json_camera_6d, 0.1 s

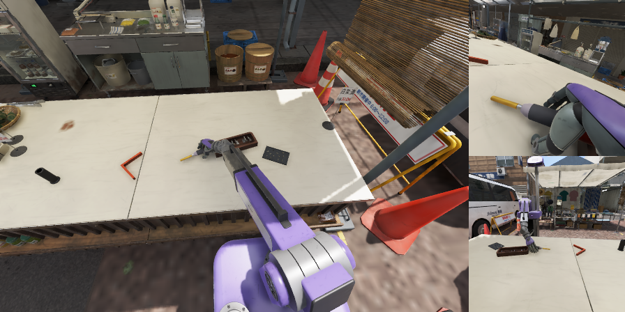R -196 -25 1095, -46 54 70, -43 -83 36, 55, tips 16 12 122, 21 82 123, 4 82 123, -13 82 120, -28 83 106. Base. Head -5 54. Camera 1653, 0 -59 -81
{"arm": {"position": [-0.196, -0.025, 1.095], "rotation": [-0.776, 0.138, -0.616, -0.431, -0.829, 0.357], "gripper": 0.055, "thumb": [0.016, 0.012, 0.122], "index": [0.021, 0.082, 0.123], "middle": [0.004, 0.082, 0.123], "ring": [-0.013, 0.082, 0.120], "little": [-0.028, 0.083, 0.106]}, "base": [0.000, 0.000, 0.000], "head": [-0.088, 0.942]}

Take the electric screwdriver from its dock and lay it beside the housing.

{"arm": {"position": [-0.196, -0.025, 1.094], "rotation": [-0.774, 0.137, -0.618, -0.431, -0.829, 0.356], "gripper": 0.059, "thumb": [0.014, 0.008, 0.122], "index": [0.021, 0.082, 0.123], "middle": [0.004, 0.083, 0.123], "ring": [-0.013, 0.082, 0.120], "little": [-0.028, 0.084, 0.106]}, "base": [0.000, 0.000, 0.000], "head": [-0.088, 0.942]}
